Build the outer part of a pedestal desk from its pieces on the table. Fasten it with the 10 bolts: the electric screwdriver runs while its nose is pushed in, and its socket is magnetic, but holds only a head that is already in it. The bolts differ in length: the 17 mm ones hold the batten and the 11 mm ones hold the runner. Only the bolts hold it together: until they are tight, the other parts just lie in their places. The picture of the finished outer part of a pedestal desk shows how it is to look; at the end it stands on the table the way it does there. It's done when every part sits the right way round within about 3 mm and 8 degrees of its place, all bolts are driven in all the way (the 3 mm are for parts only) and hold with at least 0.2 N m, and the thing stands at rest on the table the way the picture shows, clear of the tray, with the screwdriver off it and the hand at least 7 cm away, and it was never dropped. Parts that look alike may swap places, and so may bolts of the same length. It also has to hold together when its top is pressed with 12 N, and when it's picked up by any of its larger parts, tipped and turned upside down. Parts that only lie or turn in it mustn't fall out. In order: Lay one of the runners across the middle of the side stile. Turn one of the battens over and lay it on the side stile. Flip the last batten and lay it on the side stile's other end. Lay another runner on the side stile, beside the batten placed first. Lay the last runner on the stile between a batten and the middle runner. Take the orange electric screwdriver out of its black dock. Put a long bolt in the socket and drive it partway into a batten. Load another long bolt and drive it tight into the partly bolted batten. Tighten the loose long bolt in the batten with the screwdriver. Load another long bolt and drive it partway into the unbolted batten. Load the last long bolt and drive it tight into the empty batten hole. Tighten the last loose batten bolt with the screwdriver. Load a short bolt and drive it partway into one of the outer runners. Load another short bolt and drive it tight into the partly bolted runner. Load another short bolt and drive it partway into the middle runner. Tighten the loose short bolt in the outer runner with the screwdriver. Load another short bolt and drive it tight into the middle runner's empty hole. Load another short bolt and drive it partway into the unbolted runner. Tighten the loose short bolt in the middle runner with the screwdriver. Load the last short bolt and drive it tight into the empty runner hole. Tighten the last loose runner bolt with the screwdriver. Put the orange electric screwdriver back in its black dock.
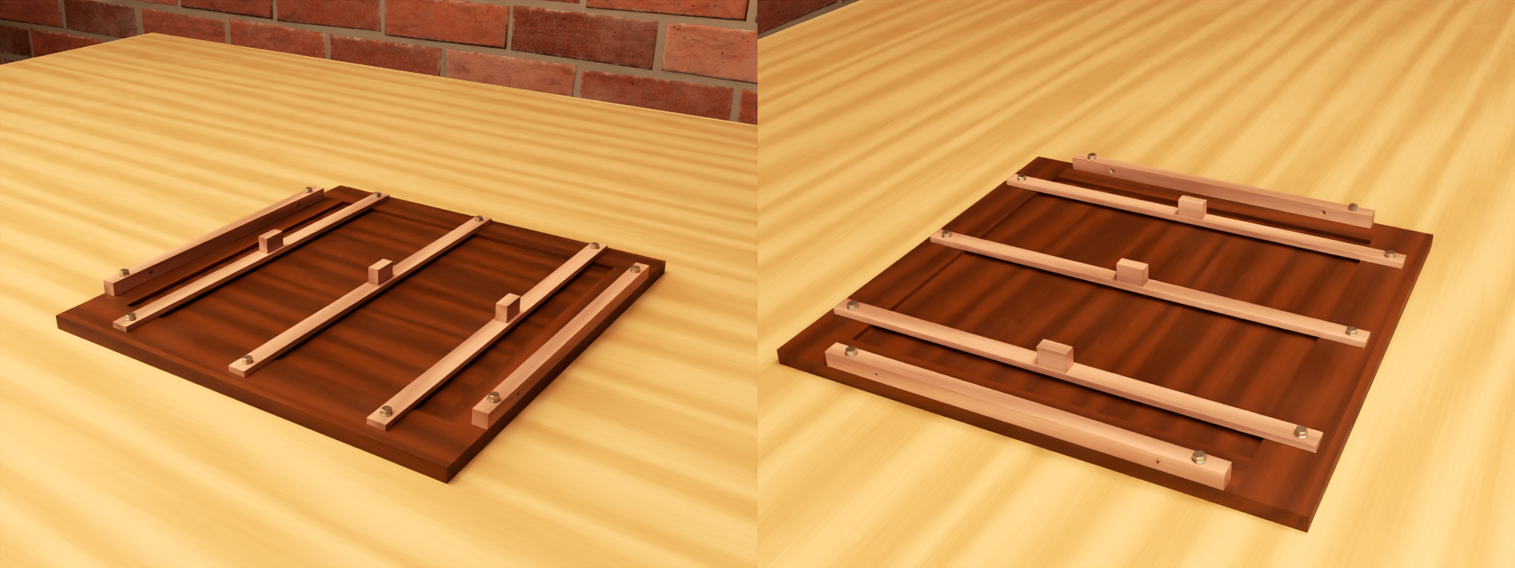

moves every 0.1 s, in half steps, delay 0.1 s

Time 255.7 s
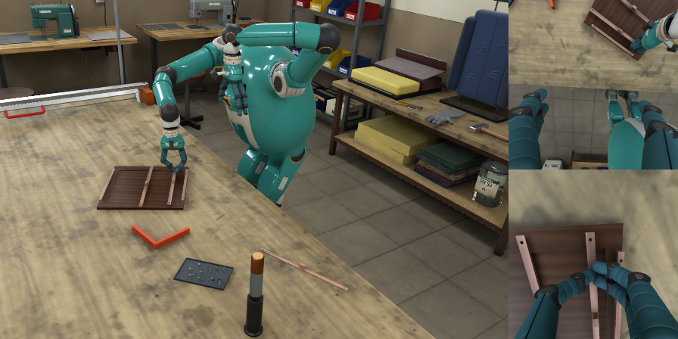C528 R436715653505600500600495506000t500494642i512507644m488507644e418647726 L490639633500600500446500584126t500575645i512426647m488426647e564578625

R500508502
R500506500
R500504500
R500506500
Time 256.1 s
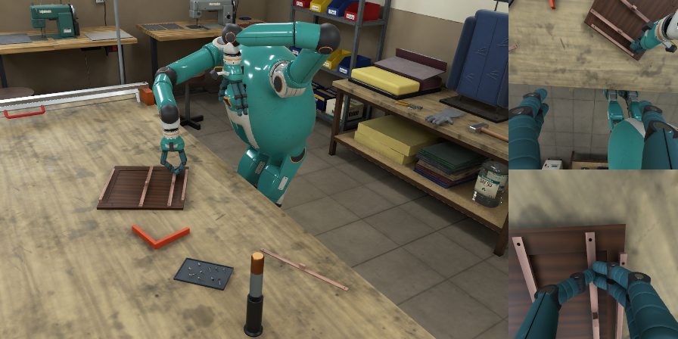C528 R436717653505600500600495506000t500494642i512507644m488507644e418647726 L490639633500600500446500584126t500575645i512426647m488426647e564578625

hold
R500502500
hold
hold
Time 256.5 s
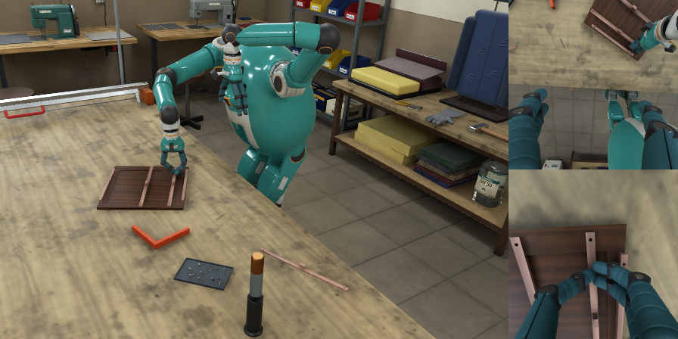C528 R436717653505600500600495506000t500494642i512507644m488507644e419648726 L490639633500600500446500584126t500575645i512426647m488426647e564578625

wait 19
R500500498500502500500
R501500498
R501500498
hold
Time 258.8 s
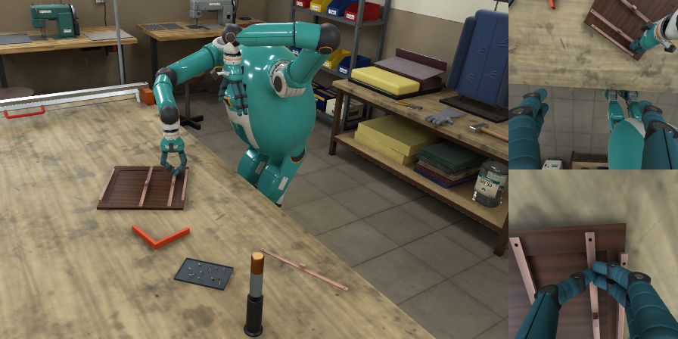C528 R436717653505600500600495505000t500494642i512507644m488507644e419648726 L490639633500600500446500584126t500575645i512426647m488426647e564578625

hold
R500500500
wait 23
Rt500499500i500501500m500501500
Rt500494502i500505502m500505501
R500496500t500491503i500507503m500507502
R502492500t500490503i500508502m500508502
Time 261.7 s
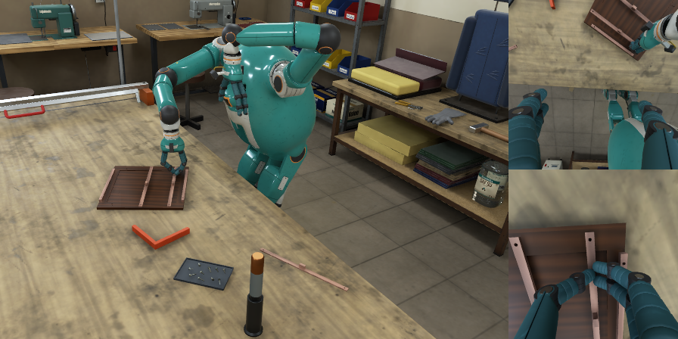C528 R436717653505600500600495505000t500493642i512508644m488508644e419648726 L490639633500600500446500584126t500575645i512426647m488426647e564578625

R502482500t500492502
R500470502t500493501i500506501m500506501
R499454504t500495500i500505500m500506500
R501446504t500496500i500505500m500506500e488466501
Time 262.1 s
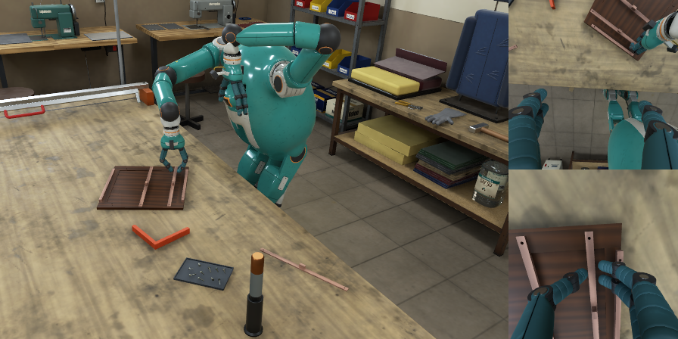C528 R436712654505600500600495505018t500481646i512517647m488516646e417644726 L490639633500600500446500584126t500575645i512426647m488426647e564578625

R499452502t500496500i500504500m500505500
R499466502
R500482500
Ri500501500
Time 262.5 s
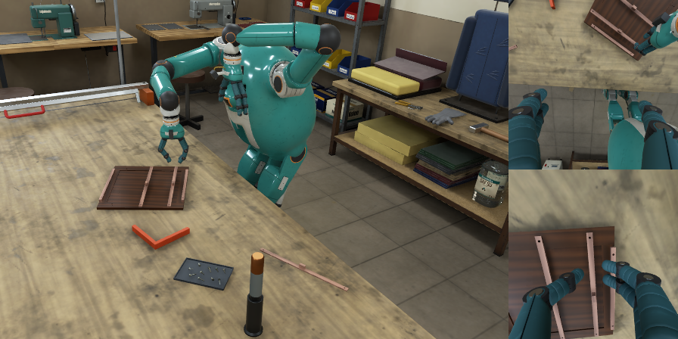C528 R436703654505600500600495505027t500477645i512521646m488522647e416640727 L490639633500600500446500584126t500575645i512426647m488426647e564578625

hold
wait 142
B501501501
B505504506
B511511514
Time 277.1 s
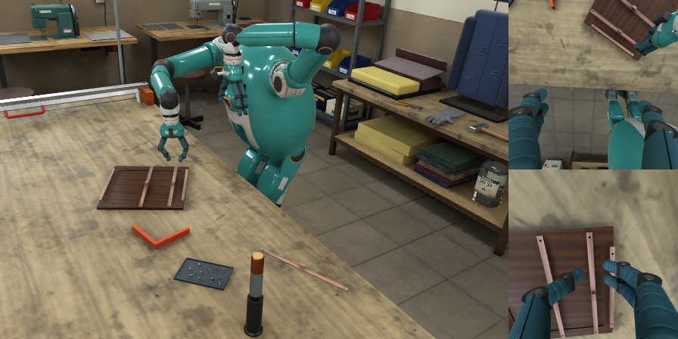C528 R436703653505600500600495505028t500477646i512522647m488522647e415640725 L491639633500600500446500584126t500575645i512426647m488426647e565578624

B517518523
B523524531
B528529537
B532532542
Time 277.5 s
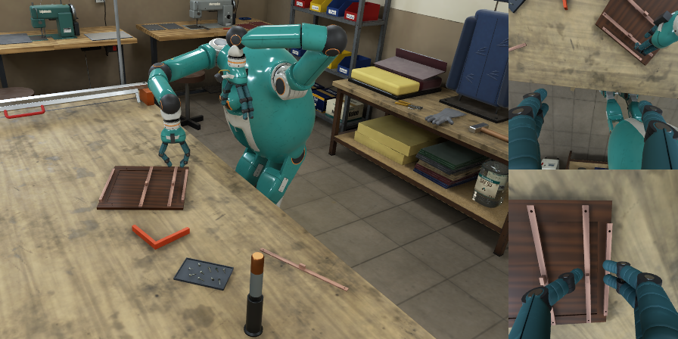C528 R441703635505600500599495513028t500477646i512522647m488522647e415640702 L497639619500600500440500580126t500575645i512426647m488426647e572578615

B534534545
B534535546
B533535545
B531533542
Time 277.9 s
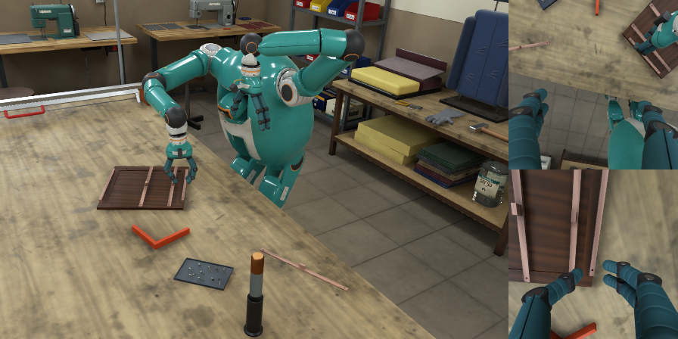C528 R452703604505600501596495526028t500477646i512522647m488522647e417640666 L509639596500600500429500571126t500575645i512426647m488426647e585579602

B527529537
B523524531
B518517524
B511511515
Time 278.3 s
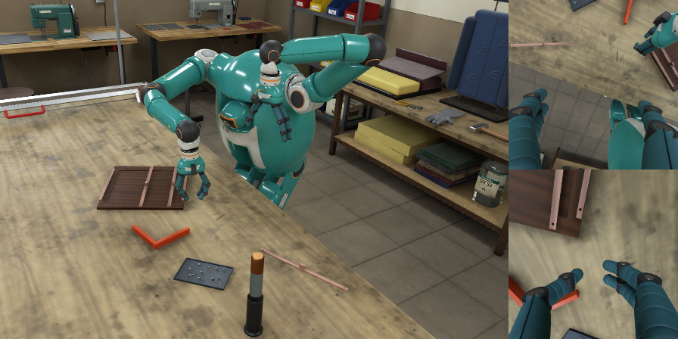C528 R464703581505600502593495537028t500477646i512522647m488522647e422640641 L522639578500600501422500563126t500575645i512426647m488426647e596579594

B504505506
hold
hold
hold
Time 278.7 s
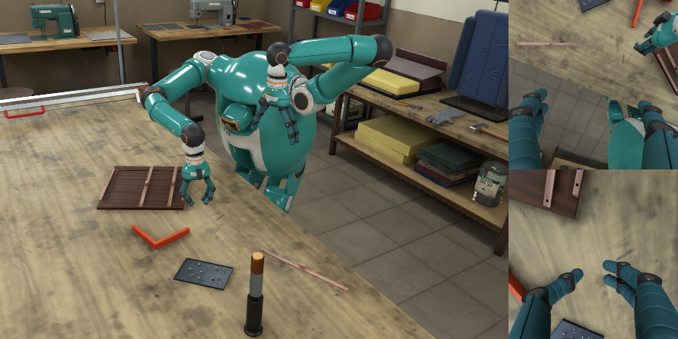C528 R466703578505600502592495538028t500477646i512522647m488522647e423640639 L524639577500600500421500561126t500575645i512426647m488426647e597578593

hold
hold
hold
hold
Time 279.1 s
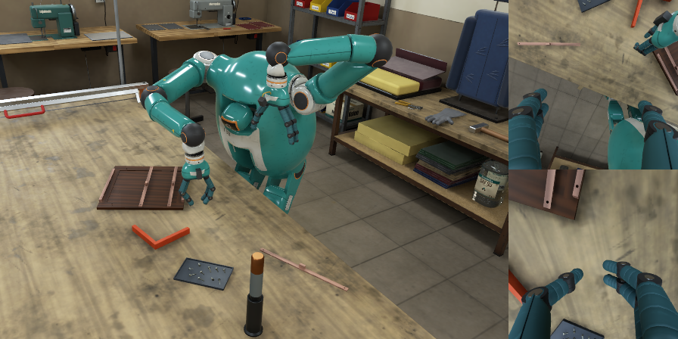C528 R466703578505600502592495538028t500477646i512522647m488522647e423640639 L524639576500600500421500561126t500575645i512426647m488426647e597578593

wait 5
L500500498
L502500491500496502500
L504498483499490504500
L508498473500484506500e513508501
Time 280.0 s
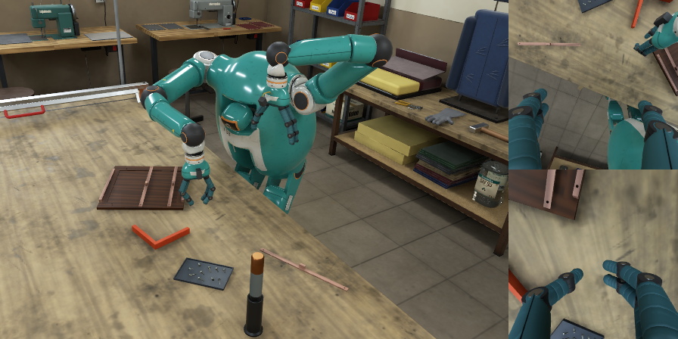C528 R466703578505600502592495538028t500477646i512522647m488522647e423640639 L524639576500600501420499560126t500575645i512426647m488426647e597579593

L511498462500478506500
L513498453500474508500e516514498
L517500446500470510500
L522502439500464510500e521524495
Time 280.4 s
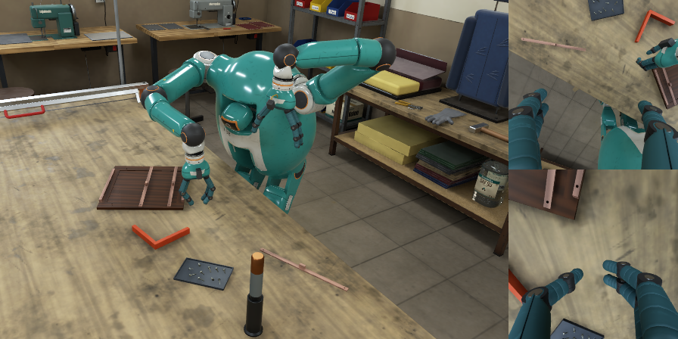C528 R466703578505600502592495538028t500477646i512522647m488522647e423640639 L526639568494600500412495547126t500575645i512426647m488426647e600582593

L527508434500460510500e521524495
L532512430503458512500e523528492
L535518427503458512500
L539528424504456509500e517536487
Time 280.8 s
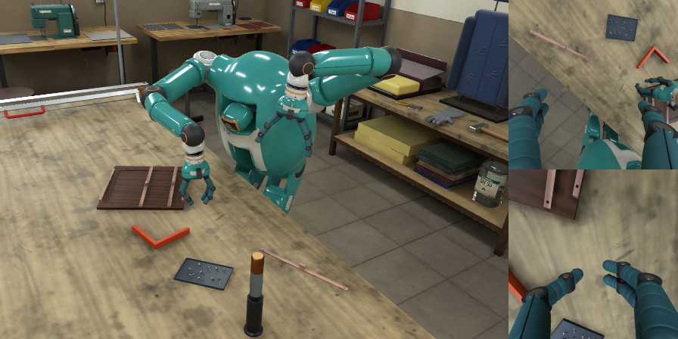C528 R466703577505600502592495538028t500477646i512522647m488522647e423639639 L533640551485599499402485515126t500575645i512426647m488426647e607589590

L541536424506454507500e514540482
L543542425507454504500e512540481
L542548430507454504500e507538480
L542558436509456502500
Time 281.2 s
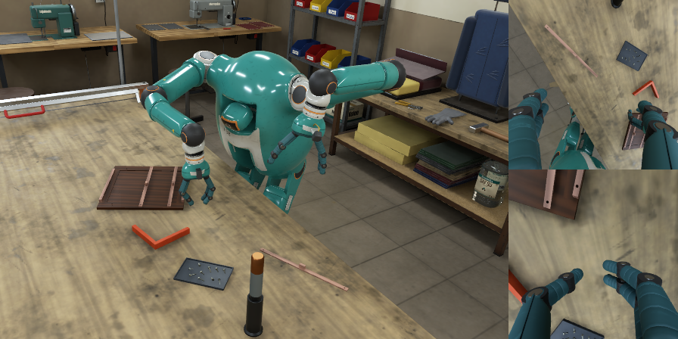C528 R466703577505600502592495538028t500477646i512522647m488522647e423639639 L541647537480598498403480485126t500575645i512426647m488426647e609596587

L541562440508458498500
L538564445509460496500
L533564451509462496500e491540473
L532566455506466492500
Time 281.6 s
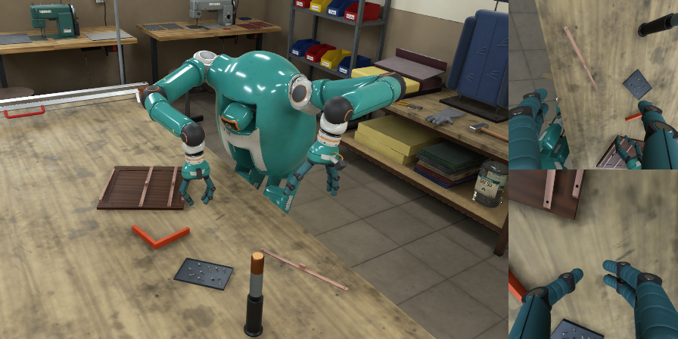C528 R466703578505600502592495538028t500477646i512522647m488522647e423640639 L550661523481598499413482453126t500575645i512426647m488426647e608605582

L531562457506466490500e484524475
L528560464505470488500
L523550469503474489500
L523548476503478487500e483514482
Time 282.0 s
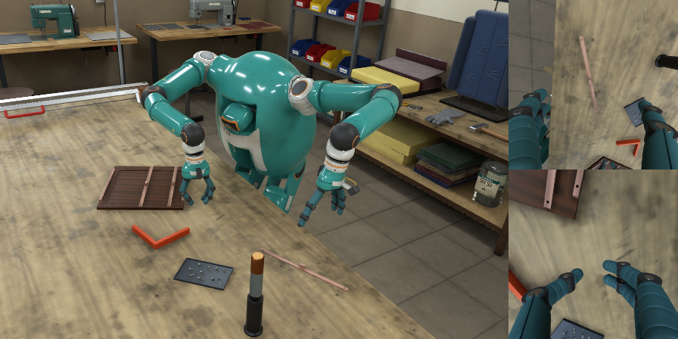C528 R466703577505600502592495538028t500477646i512522647m488522647e423639639 L556674514487599500427490433126t500575645i512426647m488426647e605611576

Re500500500 L519538477501482489500
L516530480500484490500e484504487
Re498508499 L513532486500486490500
L511508485496490493500e490496494
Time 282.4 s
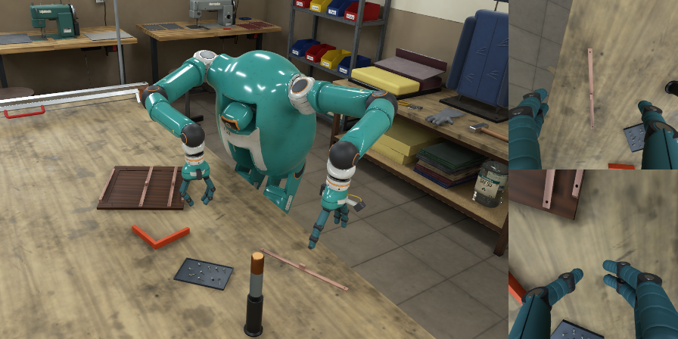C528 R466704578505600503592495538028t500477646i512522647m488522647e423640639 L561684510496600502437499422126t500575645i512426647m488426647e601615572

Re495514497 L509522496502494493500
L504496493
L502510501501498498500
hold
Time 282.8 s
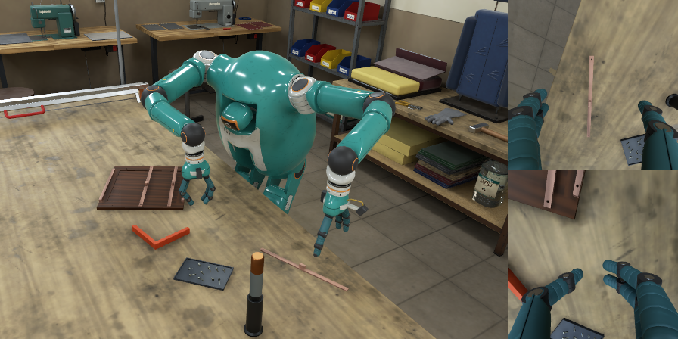C528 R466703578505600502592495538028t500477646i512522647m488522647e423640639 L563686507500600501441500419126t500575645i512426647m488426647e600616571

hold
hold
hold
hold
R498498500 Lt500496500i500504500m500504500
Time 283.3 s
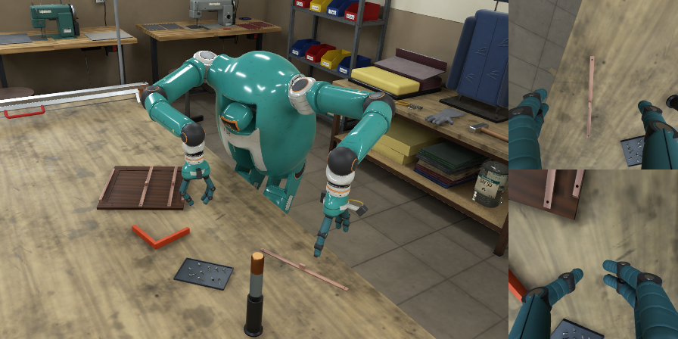C528 R466703577505600502592495538028t500477646i512522647m488522647e423640639 L563686507500600500442500419126t500575645i512426647m488426647e600615571

R491492506498504500500 L500504500t500493503i500505502m500505502
R481482515496508499500 L500508500t500484505i500512504m500512504
R464472530491514498500 L500516500t500473505i500520505m500520505
R448464546489522497500 L498522500t500471503i500523504m500523504
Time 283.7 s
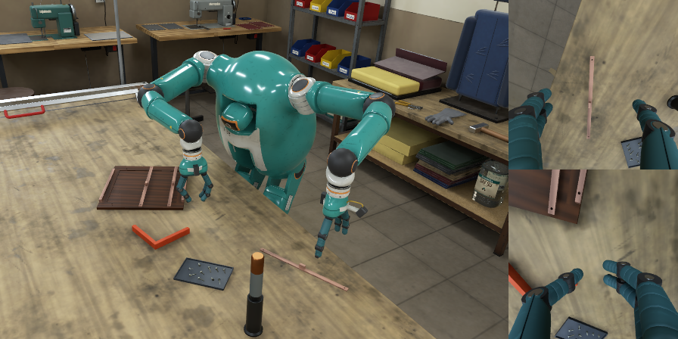C528 R462699581505600498594496533028t500477646i512522647m488522647e415638643 L563688507500600500442500419104t500559650i512438650m488438650e600616571

R436460557486528495500 L498526500t500475500i500520502m500520502e495500497
R429460561485532498500e414482583 L500526500t500484498i500514500m500514500
R424458560483532498500 L501526498498500500500t500489497i500511498m500511498
R421470563485532500500 L500538502t500491496i500509497m500509497e495510495
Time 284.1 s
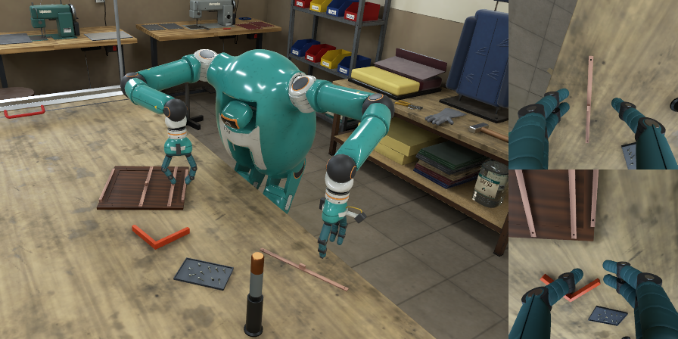C528 R449692592506599486599496514028t500477646i512522647m488522647e401634656 L563693507500600500442501419060t500535650i512457652m488457652e599616570

R417448556482532500500e438468598 L499520496t500487493i500518494m500518494
R420460559484532500500 L502536500t500474487i500529491m500529491e495508495
R425476562486534501500 L501554504502502500500t500483492i500522492m500522492
R424448552481532507500 L497530495t500501500i500504498m500504498
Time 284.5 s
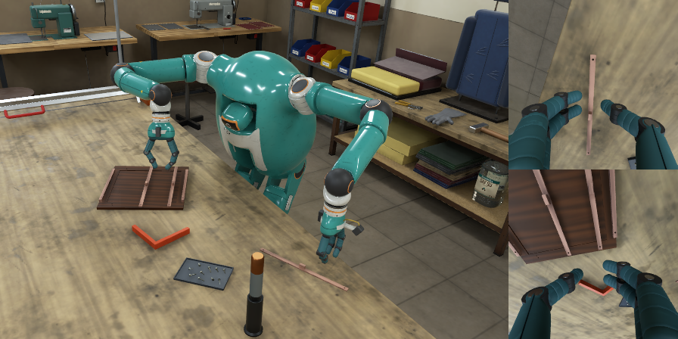C528 R431682605500596472599497489028t500477646i512522647m488522647e387632678 L563701507500600500442500419015t500514641i512481645m488481645e598620569

R426466558487532505500 L501542504t500517506i500488503m500488503
R425458556485532506500 L500526502t500518506i500486504m500486504
R423456556485532506500 L500512500t500511503
R422458559485532508500
